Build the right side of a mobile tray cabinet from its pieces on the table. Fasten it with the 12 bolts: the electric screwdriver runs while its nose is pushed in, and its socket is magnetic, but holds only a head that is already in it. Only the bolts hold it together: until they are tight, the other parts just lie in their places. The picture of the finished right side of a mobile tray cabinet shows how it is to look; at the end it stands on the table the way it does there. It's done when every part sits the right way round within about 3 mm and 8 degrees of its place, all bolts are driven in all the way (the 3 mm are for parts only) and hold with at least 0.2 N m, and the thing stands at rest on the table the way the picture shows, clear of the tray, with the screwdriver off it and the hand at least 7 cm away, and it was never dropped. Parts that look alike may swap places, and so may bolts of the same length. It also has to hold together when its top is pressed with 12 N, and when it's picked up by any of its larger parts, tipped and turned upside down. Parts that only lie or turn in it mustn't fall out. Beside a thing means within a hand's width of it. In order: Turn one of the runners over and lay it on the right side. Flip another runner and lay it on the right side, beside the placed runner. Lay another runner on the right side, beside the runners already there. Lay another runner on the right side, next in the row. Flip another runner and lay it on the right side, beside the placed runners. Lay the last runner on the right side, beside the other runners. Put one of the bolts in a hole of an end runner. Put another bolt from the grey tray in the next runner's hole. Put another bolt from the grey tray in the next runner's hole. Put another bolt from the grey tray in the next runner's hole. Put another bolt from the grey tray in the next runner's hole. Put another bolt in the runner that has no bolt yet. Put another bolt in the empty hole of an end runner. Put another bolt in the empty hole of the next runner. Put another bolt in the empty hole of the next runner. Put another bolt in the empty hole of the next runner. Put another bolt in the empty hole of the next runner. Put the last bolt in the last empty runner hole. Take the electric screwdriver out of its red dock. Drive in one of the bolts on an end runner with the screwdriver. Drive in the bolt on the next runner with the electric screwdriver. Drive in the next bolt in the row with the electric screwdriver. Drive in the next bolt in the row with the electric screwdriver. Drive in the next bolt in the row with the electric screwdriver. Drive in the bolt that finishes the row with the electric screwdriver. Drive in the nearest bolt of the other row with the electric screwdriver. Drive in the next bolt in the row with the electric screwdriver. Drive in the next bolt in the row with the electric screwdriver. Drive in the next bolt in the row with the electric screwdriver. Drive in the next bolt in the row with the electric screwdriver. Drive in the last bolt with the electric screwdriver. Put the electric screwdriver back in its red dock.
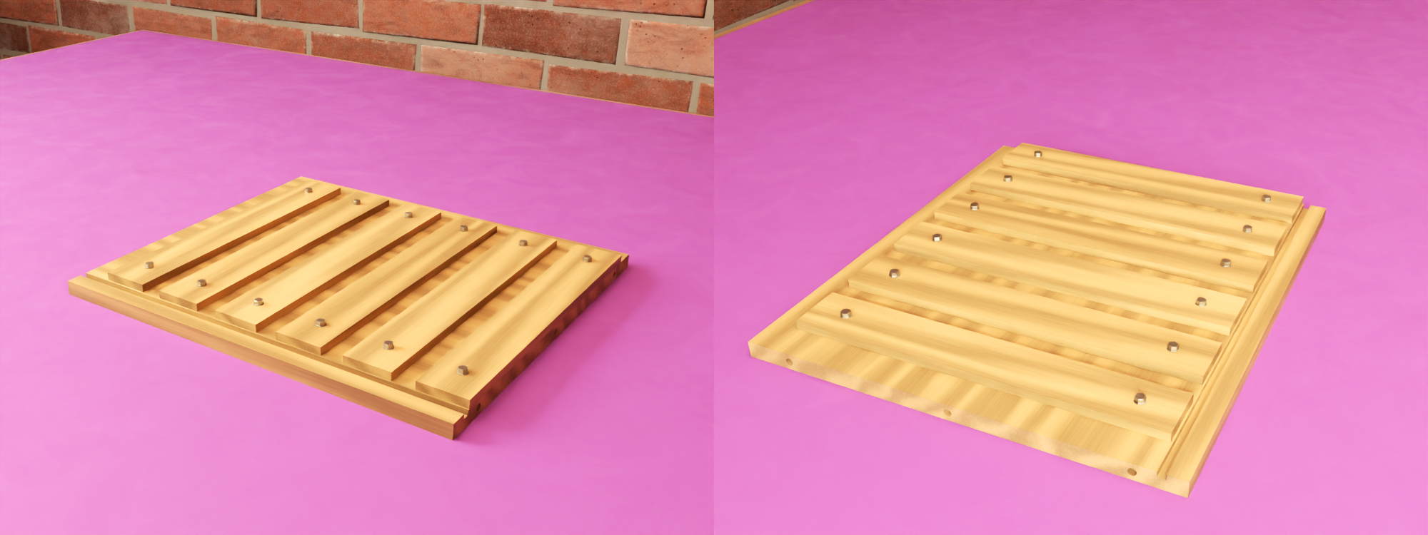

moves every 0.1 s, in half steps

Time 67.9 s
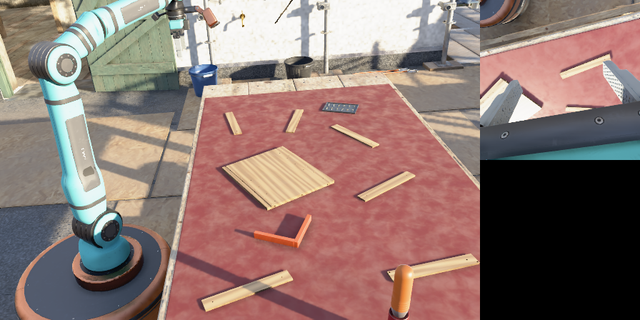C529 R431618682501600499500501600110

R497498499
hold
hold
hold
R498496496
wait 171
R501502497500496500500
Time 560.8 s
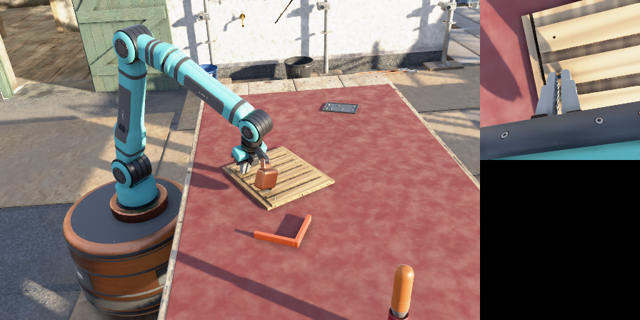C529 R485701585477591536586501551006

hold
hold
hold
hold
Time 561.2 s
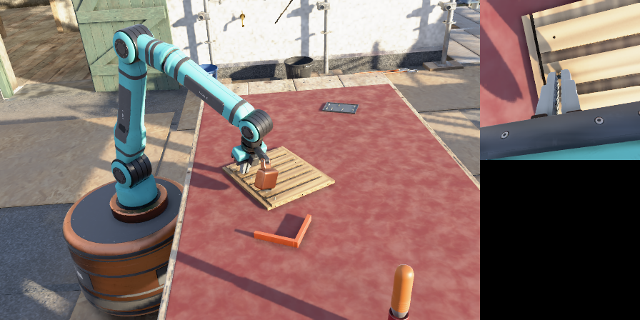C529 R485701585477591536586502551006

hold
hold
hold
hold
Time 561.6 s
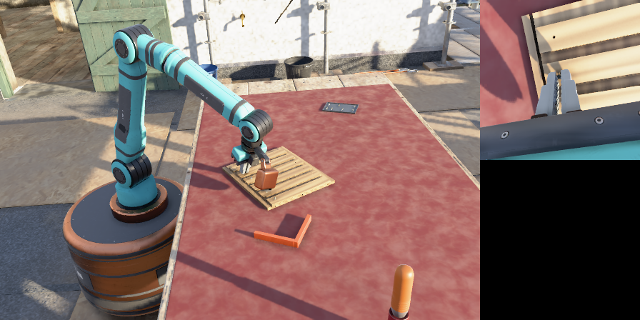C529 R485701585477591536586502551006

hold
hold
hold
hold
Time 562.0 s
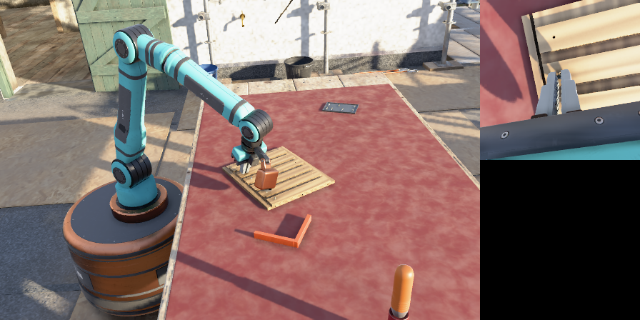C529 R485701585477591536586502551006

hold
hold
hold
hold
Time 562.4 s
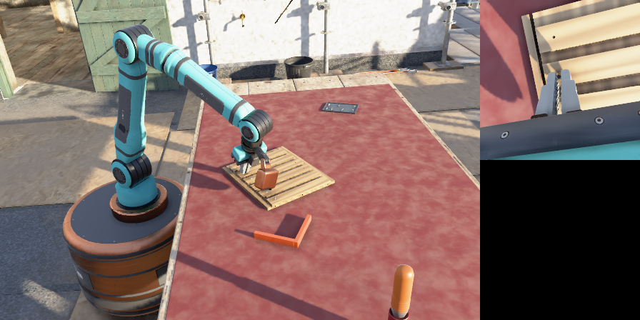C529 R485701585477591536586501551006

hold
hold
hold
hold
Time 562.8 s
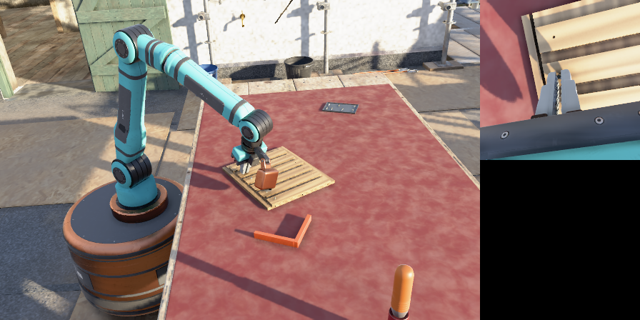C529 R485701585477591536586501551006

hold
hold
hold
hold
hold
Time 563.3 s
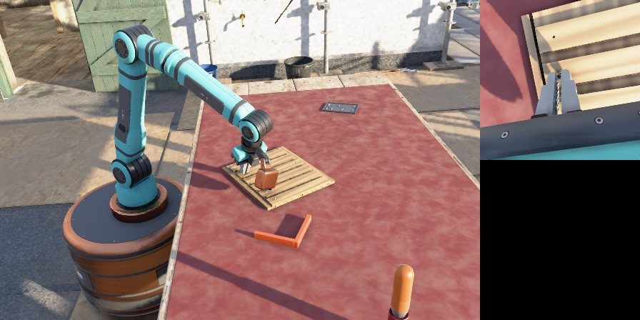C529 R485701585477591536586501551006

hold
R498504501
R498502501
R498500501
hold
R498498501
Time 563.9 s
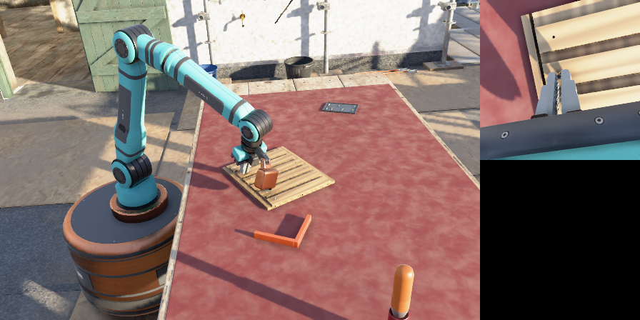C529 R485701585478591536586501551006

hold
R496498502
hold
R499498503
R501498502
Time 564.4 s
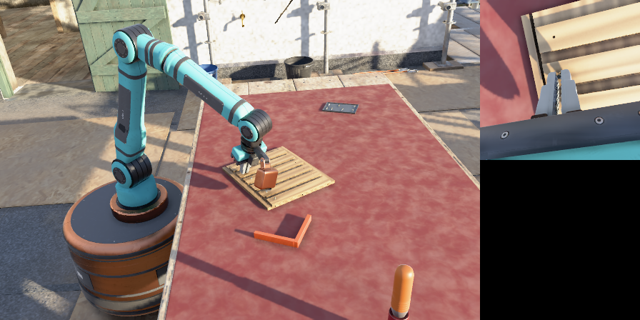C529 R485701585478591535586501551006

R503498501
R502498499
R497498499
hold
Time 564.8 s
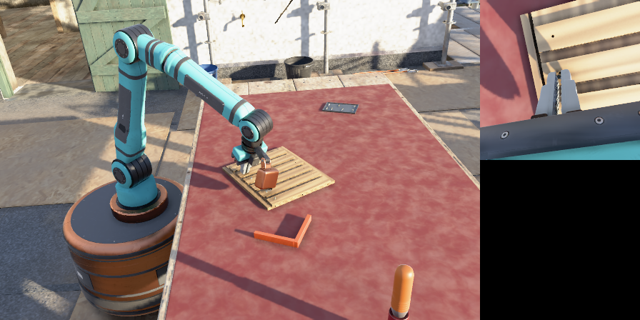C529 R485701585478591535586501551006

R493500499
R494498501
R496498504
R496498504
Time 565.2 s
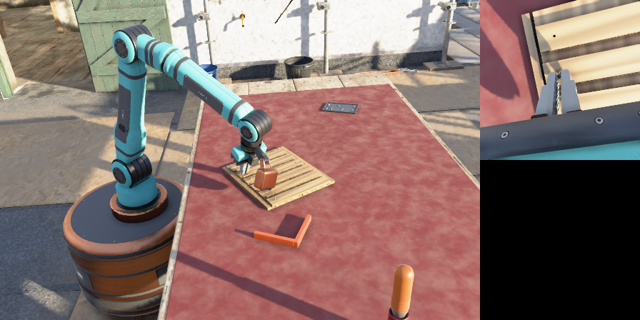C529 R485701585478591535586501551006

R496498506
R499498507
hold
R503500505
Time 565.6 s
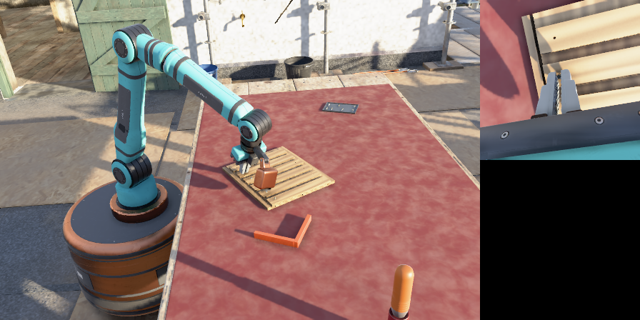C529 R485701585478591535586501551006

R504498503
hold
R503498501
R502498499
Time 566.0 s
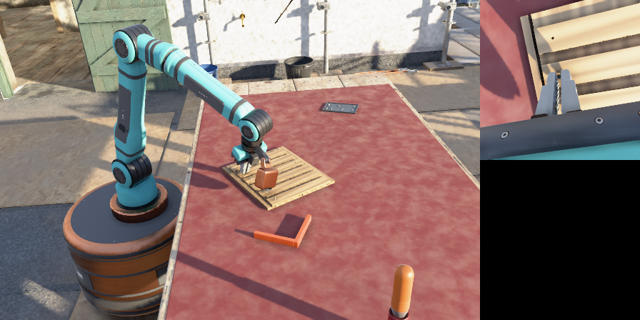C529 R485701585478591535586501551006

R502498499
R501498497
hold
R498500496
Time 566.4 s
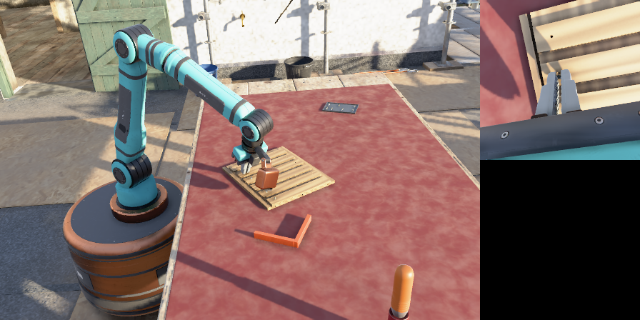C529 R486701585478591535586501551006

R496498497
R495498498
R495498498
R493498499
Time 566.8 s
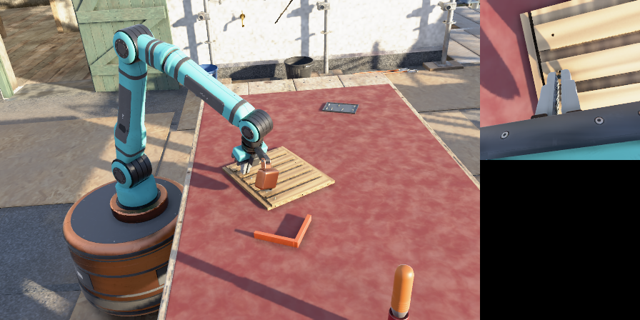C529 R485701584478591535586501551006

hold
R494500501
R495498503
R494498505
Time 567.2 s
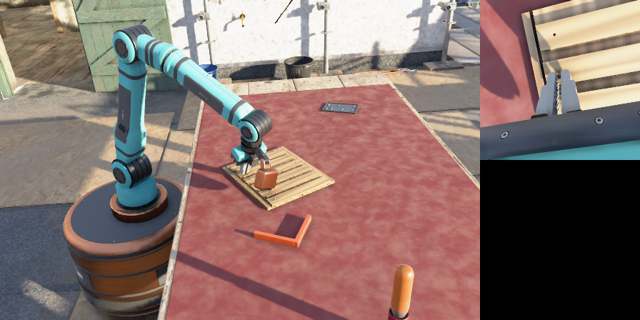C529 R485701584478591535586501551006

hold
hold
R498500505
R498498505
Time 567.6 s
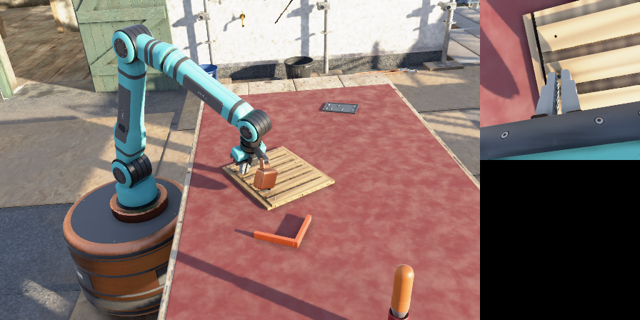C529 R484701585478591535586501551006

R496498506
R499498507
R499498507
R501498506
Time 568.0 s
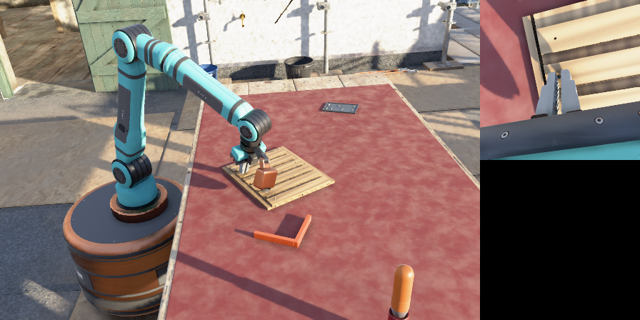C529 R484701585478591535586501551006

hold
R502498504
R504498503
hold
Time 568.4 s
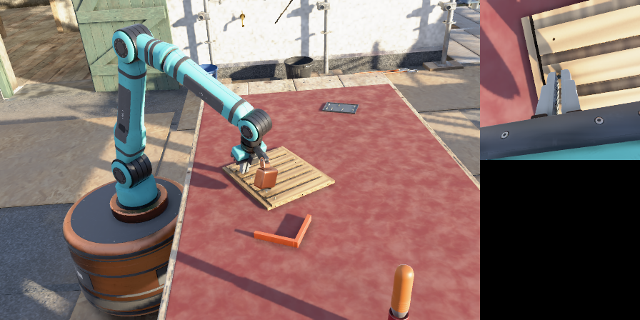C529 R485701586478591535586501551006

R504498503
hold
R503500501
R502498499
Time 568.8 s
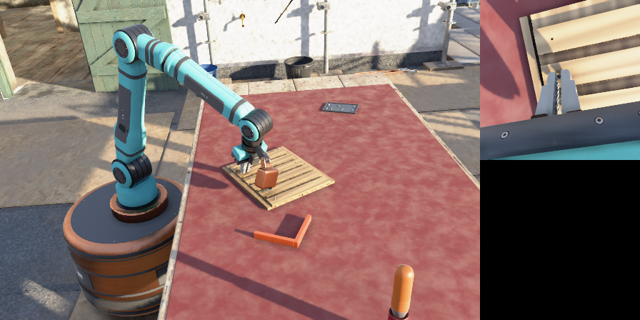C529 R485701586478591535586501551006

hold
hold
R501500497
hold
R499498498
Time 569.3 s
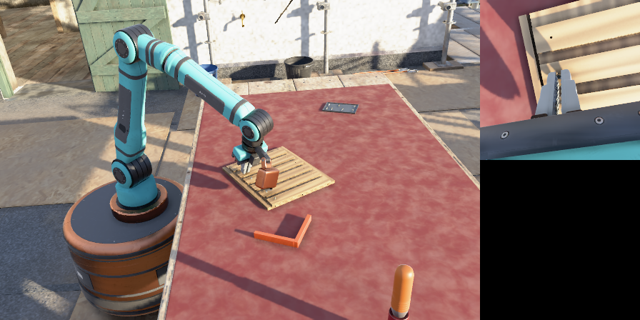C529 R486701585478591535586501551006

R498498496
hold
R498498496
R496500497
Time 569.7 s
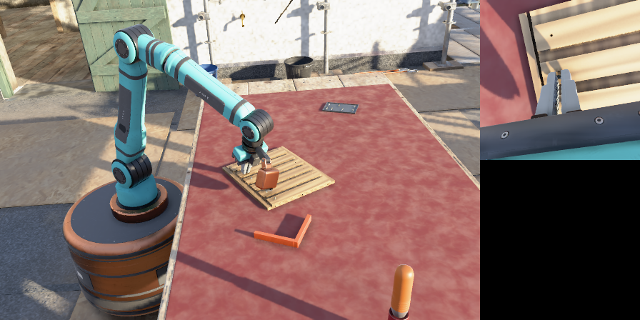C529 R486701585478591535586501551006

hold
R496498500
R496498500
R493498499
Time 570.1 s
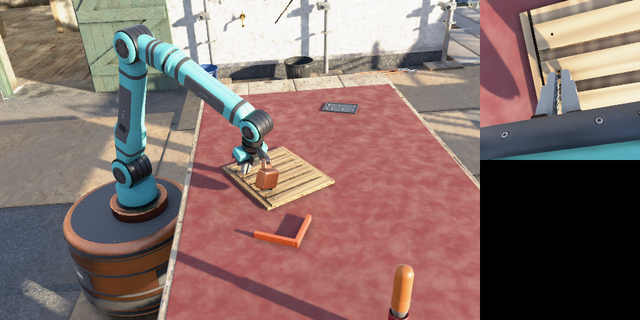C529 R486701584478591536586501551006

R493498499
hold
R494498501
hold
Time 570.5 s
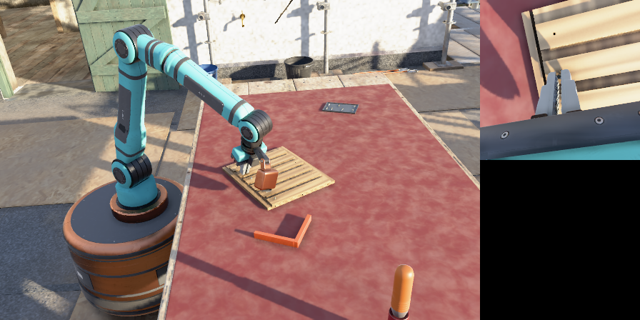C529 R485701584478591535586501551006

R496500504
R496498504
hold
R496498504
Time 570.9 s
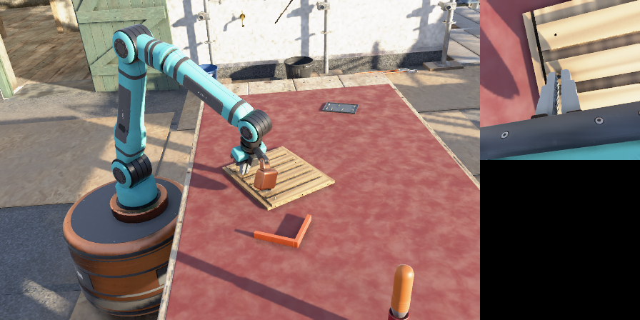C529 R485701584478591535586501551006

R496498504
R496500504
R496498504
R496498506
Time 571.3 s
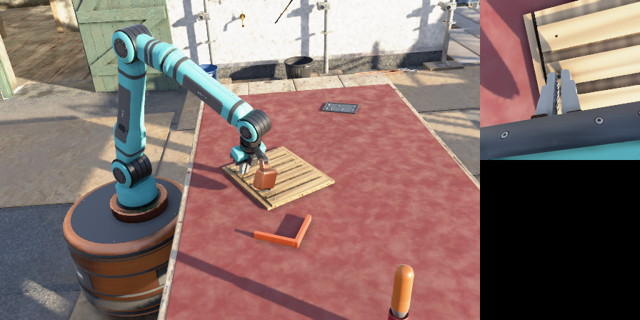C529 R484701584478591535586501551006

hold
R499498507
hold
R498498505
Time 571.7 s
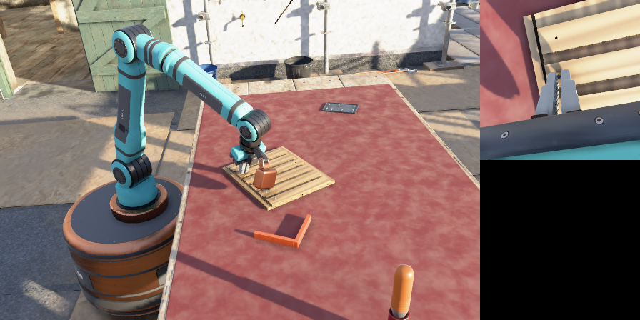C529 R484701585478591535586501551006

R498498505
R501498506
hold
hold
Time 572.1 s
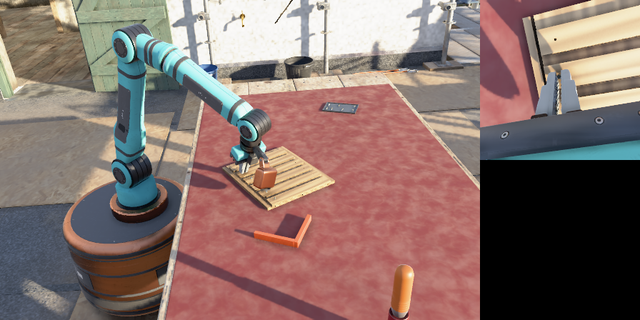C529 R484701586478591535586501551006

hold
R502500504
R504498503
hold
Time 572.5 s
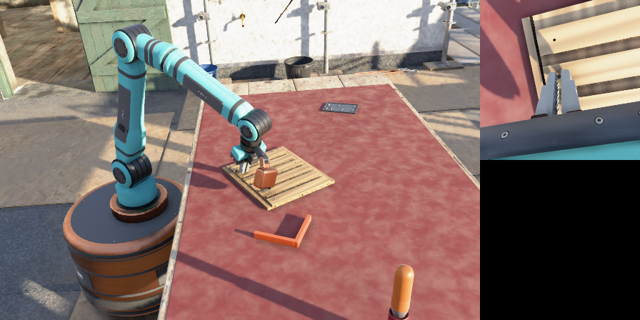C529 R485701586478591535586501551006

R504498503
hold
R504498503
R503500501
